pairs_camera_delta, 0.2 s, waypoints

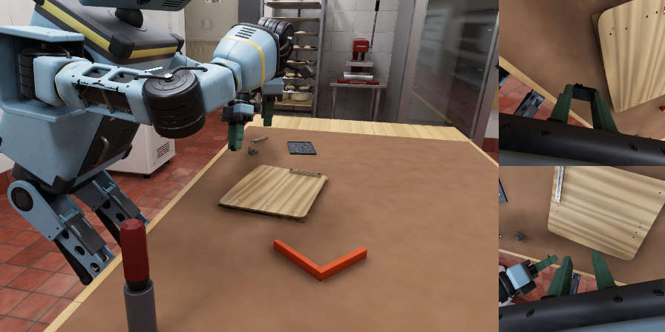R 44 -124 952, -5 79 61, 11 61 -79, 30. L -45 -63 1138, -8 100 -2, 57 3 -82, 28. Base. Camera 426, 2 -94 -35

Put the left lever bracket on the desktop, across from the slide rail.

R: position x=-1 y=+6 z=+6 rotation rx=+0.2 ry=-0.1 rz=+0.1 | L: position x=+7 y=-2 z=-10 rotation rx=-3.6 ry=+8.3 rz=-1.1 grip=-3 | base forward=+0 left=+0 turn_left=+0.0
